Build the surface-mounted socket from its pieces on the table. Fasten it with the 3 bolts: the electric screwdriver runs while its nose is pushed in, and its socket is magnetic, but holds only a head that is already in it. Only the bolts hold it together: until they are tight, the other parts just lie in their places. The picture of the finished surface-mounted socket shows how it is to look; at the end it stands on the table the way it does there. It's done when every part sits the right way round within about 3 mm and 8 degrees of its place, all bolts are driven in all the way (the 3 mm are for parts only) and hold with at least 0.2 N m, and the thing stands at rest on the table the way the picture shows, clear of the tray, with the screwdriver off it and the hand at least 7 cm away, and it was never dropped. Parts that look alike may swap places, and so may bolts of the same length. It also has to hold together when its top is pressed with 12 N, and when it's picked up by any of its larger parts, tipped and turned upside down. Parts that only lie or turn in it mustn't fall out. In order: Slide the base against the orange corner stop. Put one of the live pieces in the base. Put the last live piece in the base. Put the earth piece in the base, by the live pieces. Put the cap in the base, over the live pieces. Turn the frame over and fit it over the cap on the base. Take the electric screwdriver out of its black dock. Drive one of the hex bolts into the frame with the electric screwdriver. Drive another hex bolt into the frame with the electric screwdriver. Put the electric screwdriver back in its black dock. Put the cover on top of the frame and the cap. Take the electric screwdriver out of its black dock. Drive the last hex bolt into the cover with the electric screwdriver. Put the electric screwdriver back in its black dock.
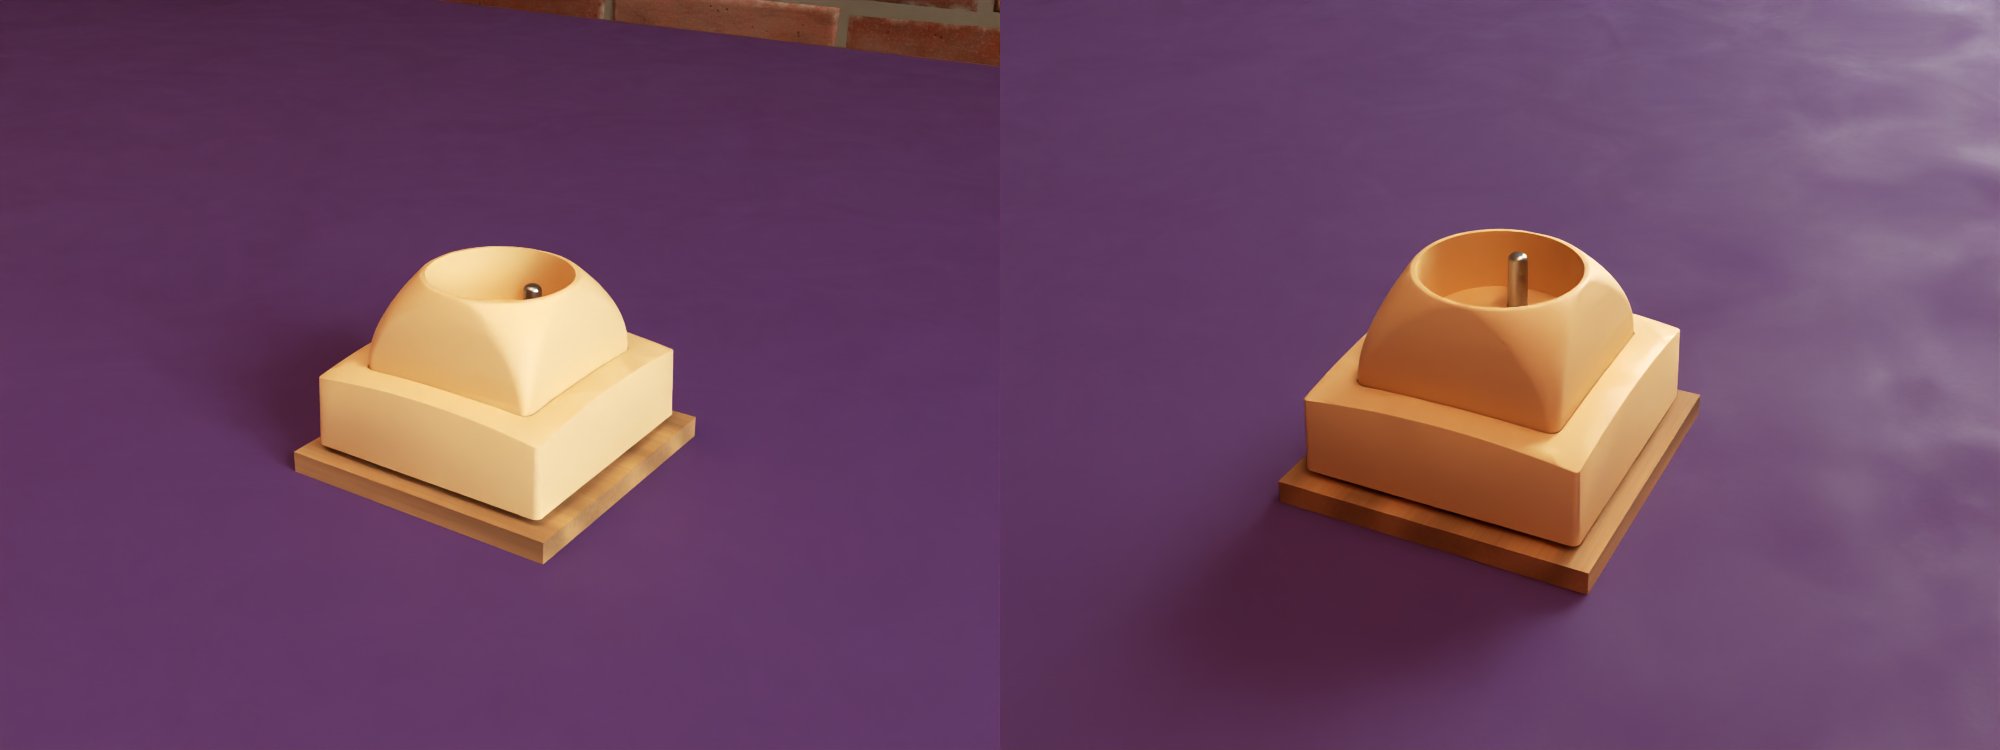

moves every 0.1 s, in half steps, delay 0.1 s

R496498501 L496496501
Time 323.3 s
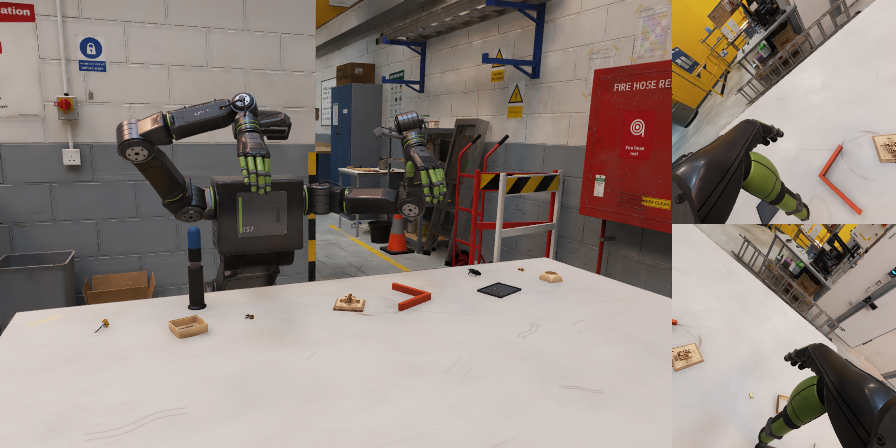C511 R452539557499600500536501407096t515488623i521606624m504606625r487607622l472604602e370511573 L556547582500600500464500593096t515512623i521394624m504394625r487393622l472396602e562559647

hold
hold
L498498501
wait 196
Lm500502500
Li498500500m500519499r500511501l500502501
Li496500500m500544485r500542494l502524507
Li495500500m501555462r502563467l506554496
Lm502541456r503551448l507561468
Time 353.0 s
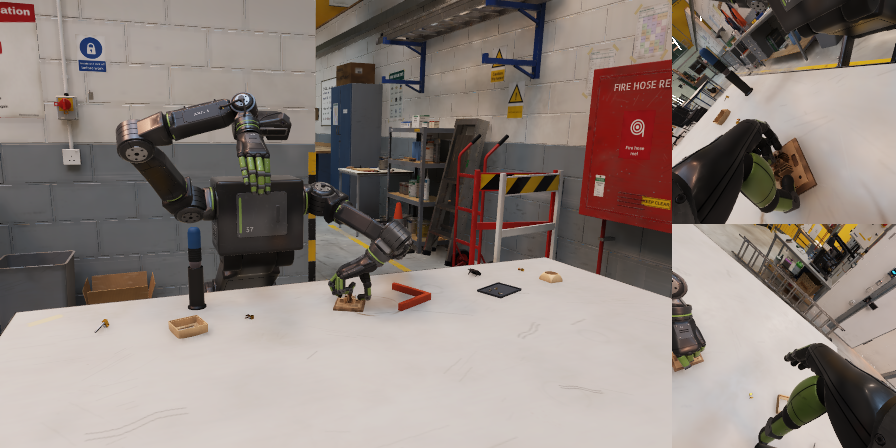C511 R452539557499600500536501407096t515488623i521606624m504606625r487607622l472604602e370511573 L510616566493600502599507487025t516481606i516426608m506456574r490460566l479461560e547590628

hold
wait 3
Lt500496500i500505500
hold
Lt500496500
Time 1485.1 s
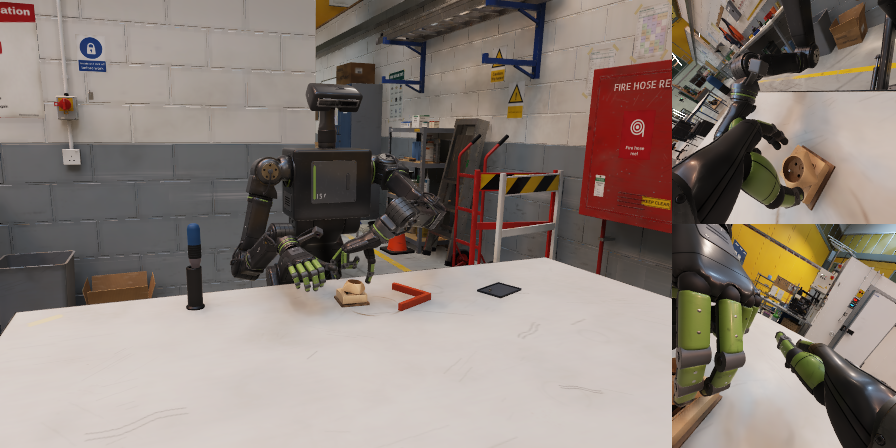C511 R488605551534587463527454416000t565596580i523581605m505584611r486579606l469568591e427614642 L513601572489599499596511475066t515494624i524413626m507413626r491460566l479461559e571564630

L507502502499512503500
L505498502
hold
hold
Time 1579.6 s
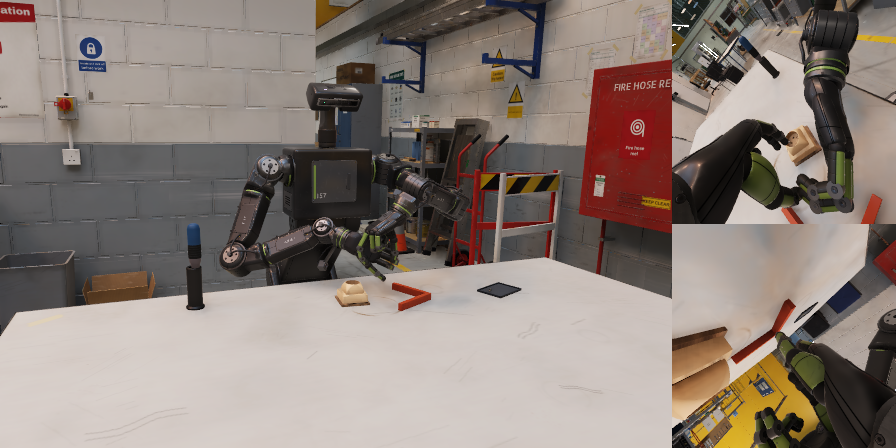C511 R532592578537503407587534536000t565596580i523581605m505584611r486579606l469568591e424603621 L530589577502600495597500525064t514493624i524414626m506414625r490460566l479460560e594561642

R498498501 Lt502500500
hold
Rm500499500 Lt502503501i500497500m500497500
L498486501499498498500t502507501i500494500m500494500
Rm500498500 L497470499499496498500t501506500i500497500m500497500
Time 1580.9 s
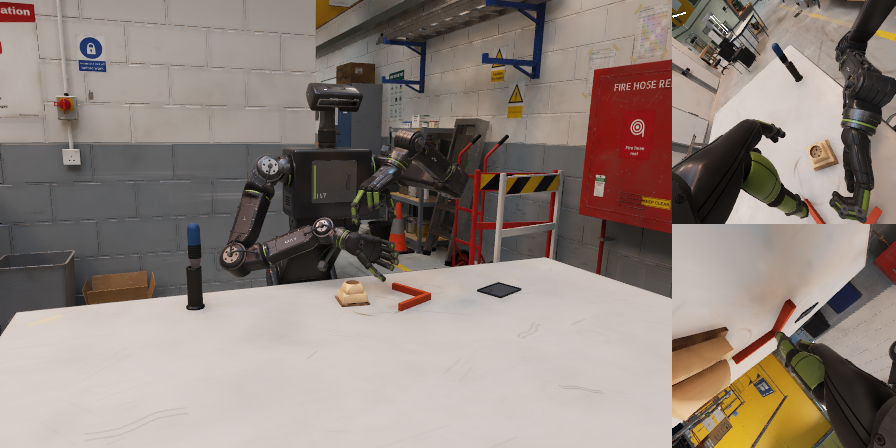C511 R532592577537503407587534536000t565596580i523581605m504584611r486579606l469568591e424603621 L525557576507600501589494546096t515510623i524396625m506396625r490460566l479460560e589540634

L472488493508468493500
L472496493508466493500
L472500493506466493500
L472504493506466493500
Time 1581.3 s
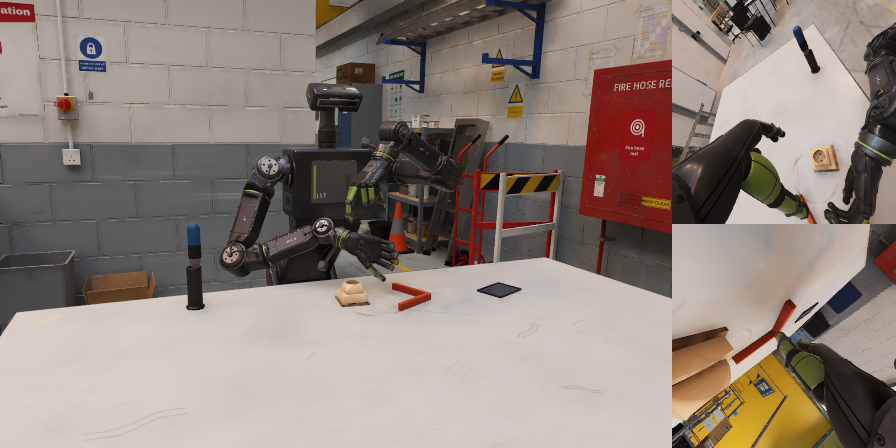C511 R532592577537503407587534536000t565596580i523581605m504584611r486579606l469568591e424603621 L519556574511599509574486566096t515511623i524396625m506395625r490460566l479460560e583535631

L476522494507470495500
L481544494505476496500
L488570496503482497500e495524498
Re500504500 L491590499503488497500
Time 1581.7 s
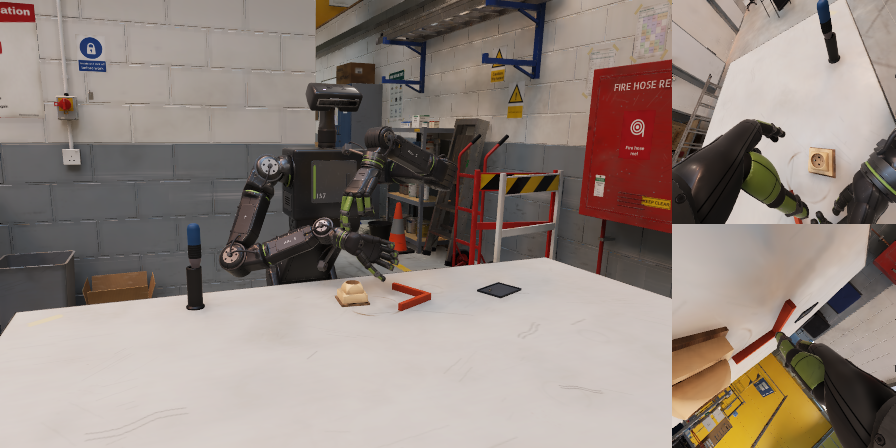C511 R532592577537503407587534536000t565596580i523581605m504584611r486579606l469568591e424604620 L515566572512598515560481578096t515511623i524396625m506395625r490460566l479460560e580537629

L492600501503490497500
L488596502501490497500
L489600504502490499500
L490588502500490500500
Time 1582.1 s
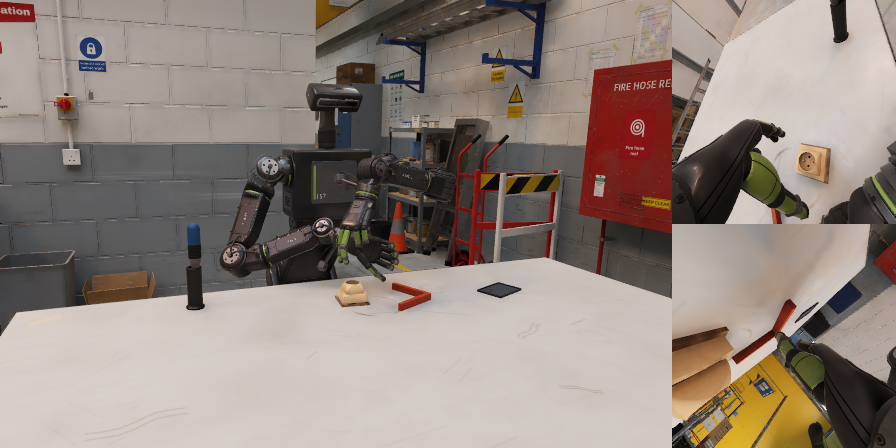C511 R532592577537503407587534536000t565596580i523581605m504584611r486579606l469568591e424604621 L513587573512598518553478582096t515511623i524396625m506395625r490460566l479460560e579547629

L494568502500492500500
L496544501501494497500
L498522501
L500506500500500500500
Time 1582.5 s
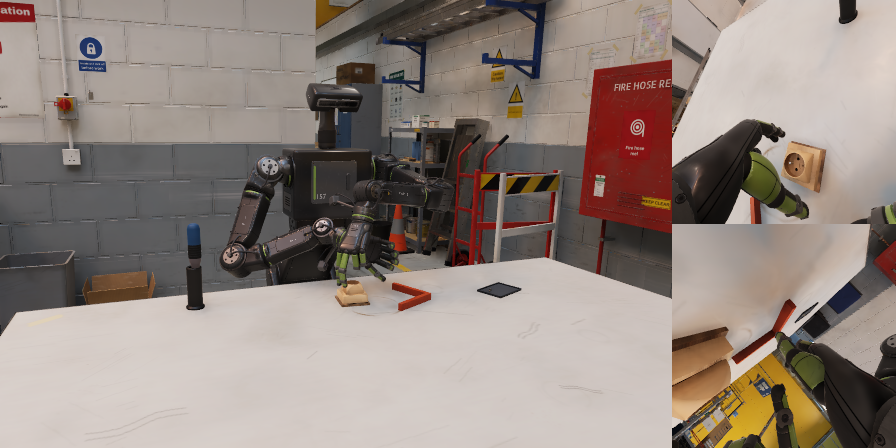C511 R532592577537503407587534536000t565596580i523581605m504584611r486579606l469568591e424604621 L511599572513597520549476584096t515511623i524396625m506395625r490460566l479460560e578552630

hold
hold
hold
hold
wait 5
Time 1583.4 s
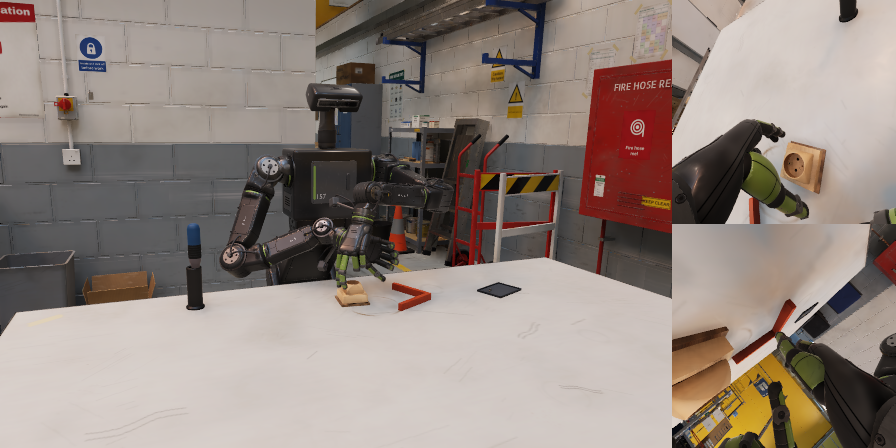C511 R532592577537503407587534536000t565596580i523581605m504584611r486579606l469568591e424604621 L512599572512597520550477584096t515511623i524396625m506395625r490460566l479460560e578553630

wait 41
L499502503
L499506503
L501508502
L501508502
L501510502
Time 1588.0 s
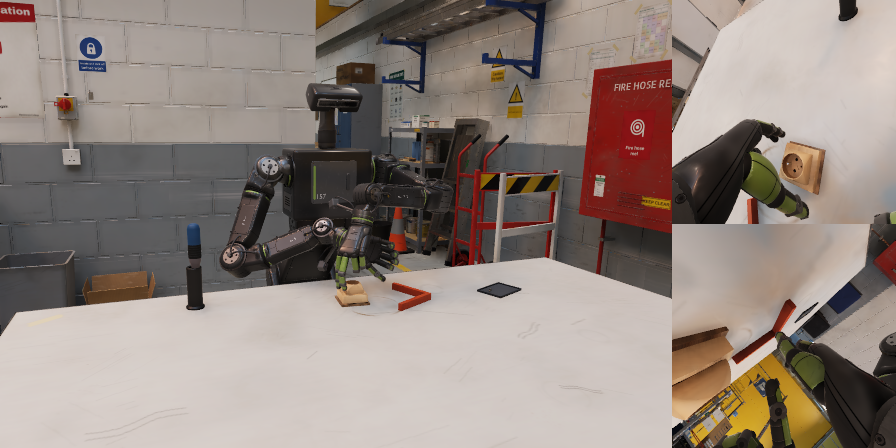C511 R532592577537503407587534536000t565596580i523581605m504584611r486579606l469568591e424604621 L512600572512597520550477584096t515511623i524396625m506395625r490460566l479460560e578554630

L501510502
L501510502
L501510502
L501508502
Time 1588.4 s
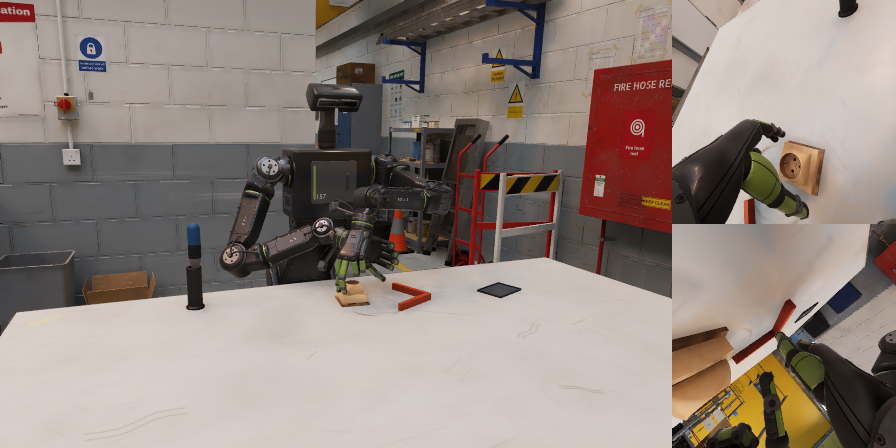C511 R532592577537503407587534536000t565596580i523581605m504584611r486579606l469568591e424604621 L512603572512597520550477584096t515511623i524396625m506395625r490460566l479460560e578555630

L503508501
L503508503
L501510504
L500510504
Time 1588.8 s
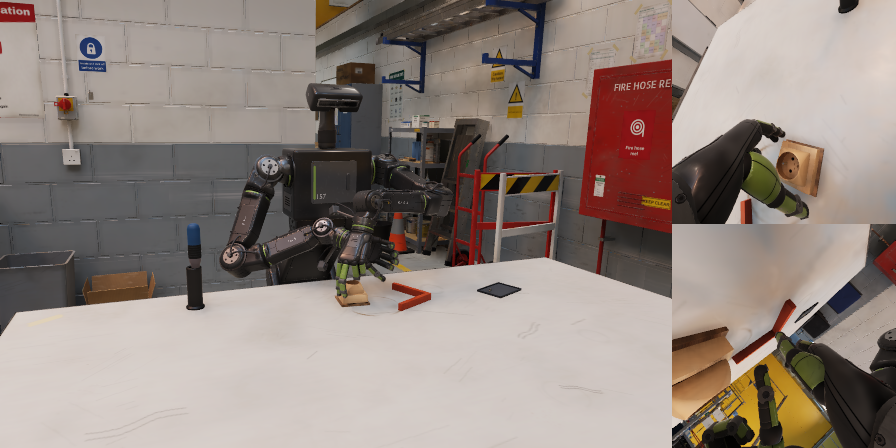C511 R532592577537503407587534536000t565596580i523581605m504584611r486579606l469568591e424604621 L512605572512597520550477584096t515511623i524396625m506395625r490460566l479460560e578556630

L501508502
L501508502
L501508504498500501500
L501506504
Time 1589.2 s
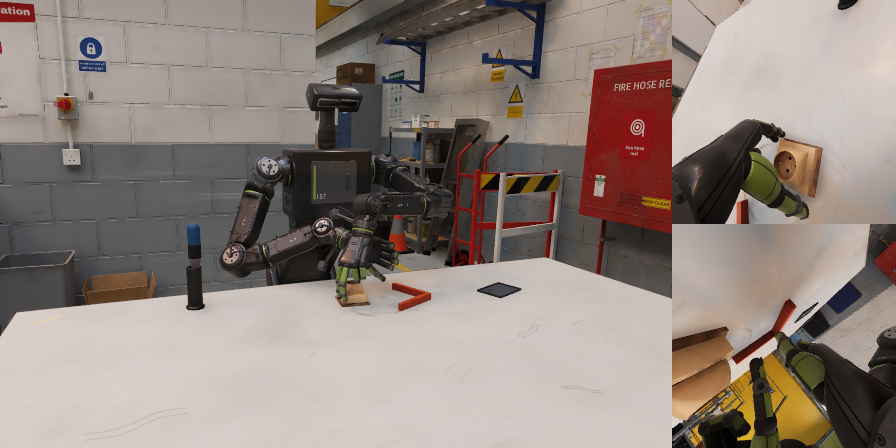C511 R532592577537503407587534536000t565596580i523581605m504584611r486579606l469568591e424604621 L512608573512597520550477584096t515511623i524396625m506395625r490460566l479460560e578558631

L500504504
L499500503
hold
hold
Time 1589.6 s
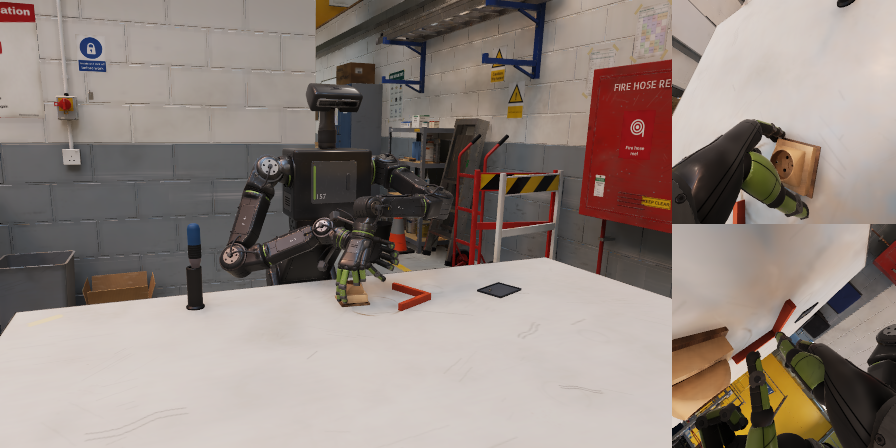C511 R532592577537503407587534536000t565596580i523581605m504584611r486579606l469568591e424604621 L512608573512597519550477584096t515511623i524396625m506395625r490460566l479460560e578558631

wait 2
L501498504
L502498506
hold
L502498506
hold
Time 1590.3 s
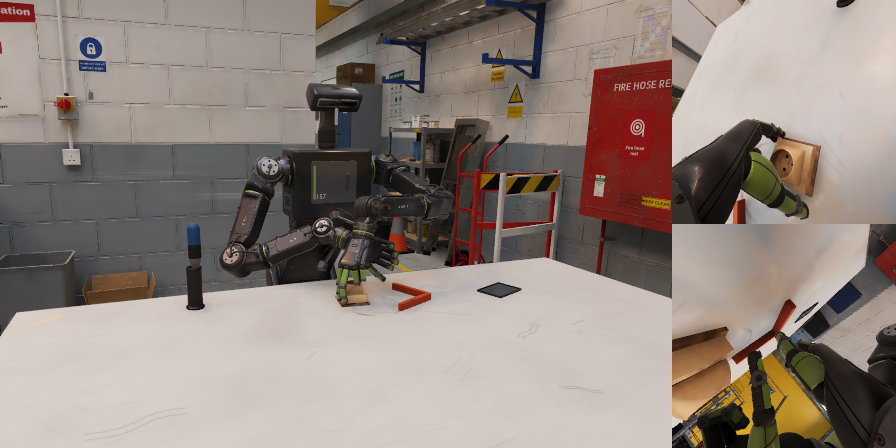C511 R532592577537503407587534536000t565596580i523581605m504584611r486579606l469568591e424604621 L512608573512597519550477584096t515511623i524396625m506395625r490460566l479460560e579558631

L501498504
L501498504
L501498504
L501498504
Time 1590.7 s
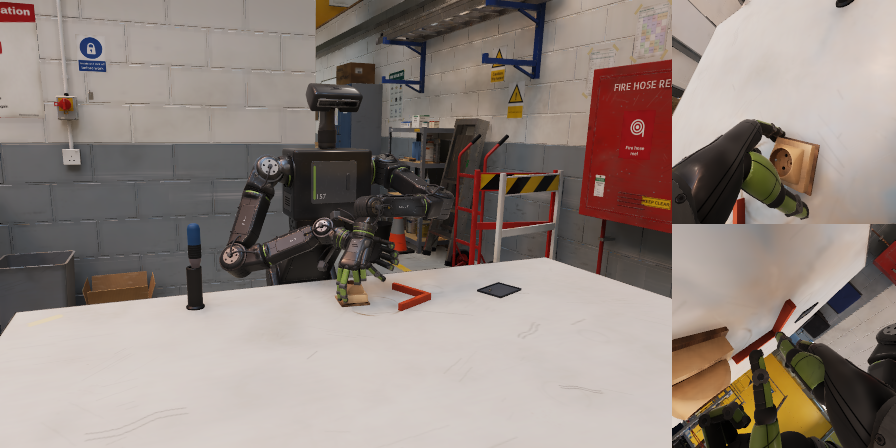C511 R532592577537503407587534536000t565596580i523581605m504584611r486579606l469568591e424604621 L512608574512597519550477584096t515511623i524396625m506395625r490460566l479460560e579558632

L503498503
L503498503
hold
L501498504
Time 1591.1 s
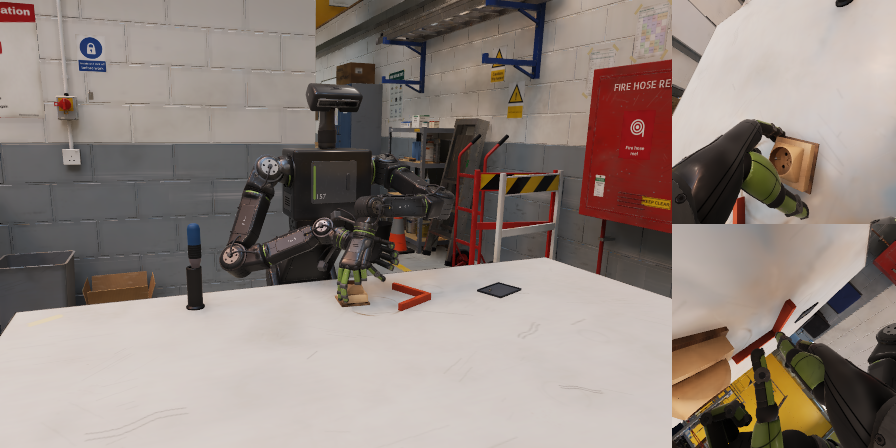C511 R532592577537503407587534536000t565596580i523581605m504584611r486579606l469568591e424604621 L513608574512597519550478584096t515511623i524396625m506395625r490460566l479460560e580558632

hold
L501498504
hold
L501498504i499501500
Lm500501500
hold
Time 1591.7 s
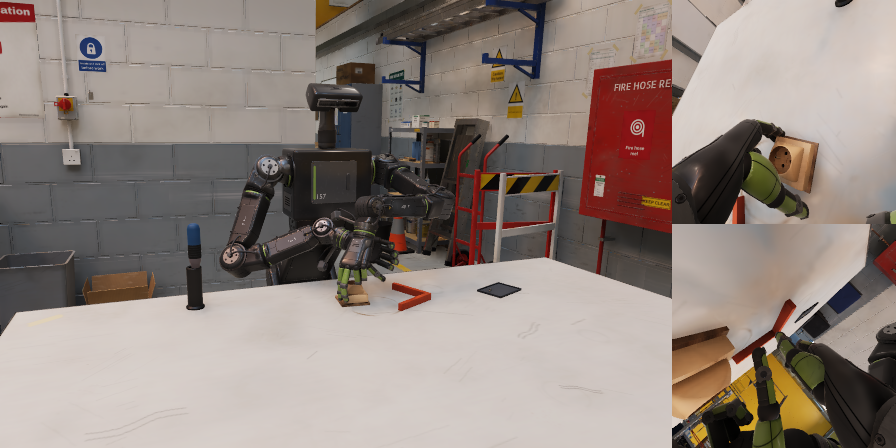C511 R532592577537503407587534536000t565596580i523581605m504584611r486579606l469568591e424604621 L513609575512597519550477584096t515511623i524395624m506395625r490460566l479460560e580558632

hold
Li499503501
Li499505501
Li499506502m501501500
Li500506502
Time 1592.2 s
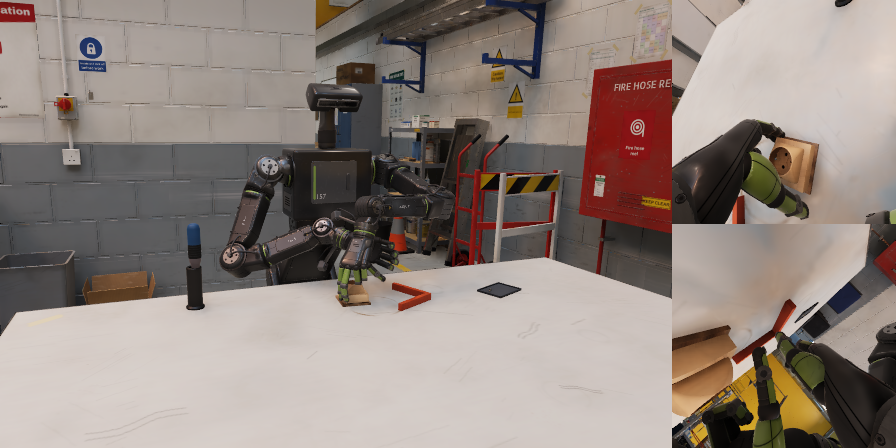C511 R532592577537503407587534536000t565596580i523581605m504584611r486579606l469568591e424604621 L513609575512597519550477584096t515511623i523399625m506396625r490460566l479460560e580558632

Li500507502
hold
hold
Lm499500500
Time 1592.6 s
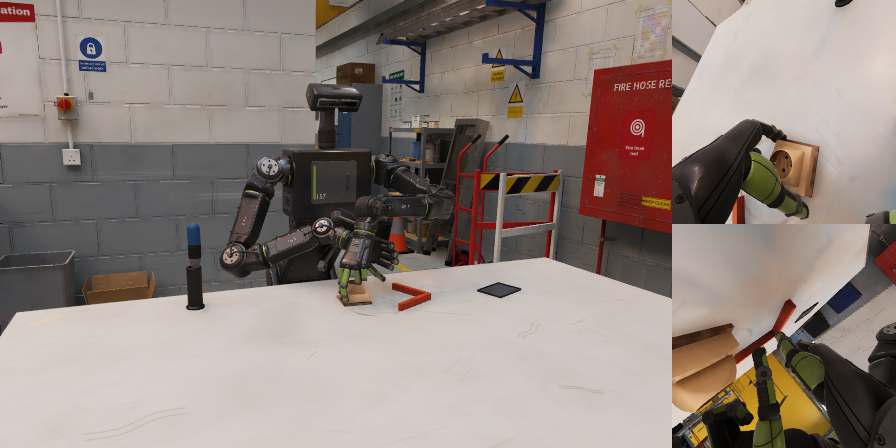C511 R532592577537503407587534536000t565596580i523581605m504584611r486579606l469568591e424604621 L513609575512597519550477584096t515511623i523404627m506396625r490460566l479460560e580558632

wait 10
Li499502500
hold
hold
Li500502501
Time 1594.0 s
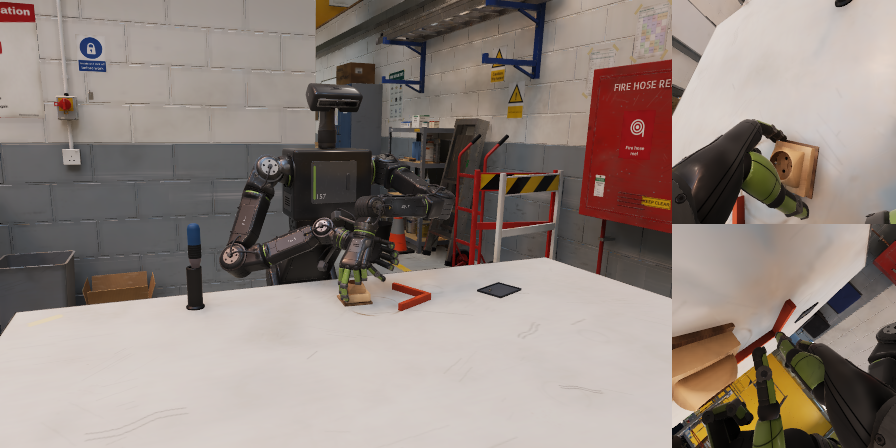C511 R532592577537503407587534536000t565596580i523581605m504584611r486579606l469568591e424604621 L513609575512597519550477584095t515511623i523405627m506396625r490460566l479460560e580558632

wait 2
Li500501500
Li500500499
Li500499499
Li500498499
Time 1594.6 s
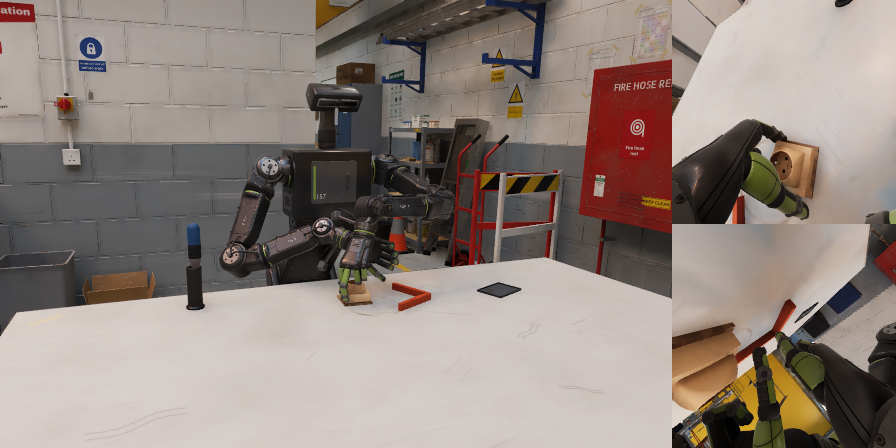C511 R532592577537503407587534536000t565596580i523581605m504584611r486579606l469568591e424604621 L513609575512597519550477584095t515511623i523405627m506396625r490460566l479460560e580558632

Li500501501
Li500495499
Li501493499
hold
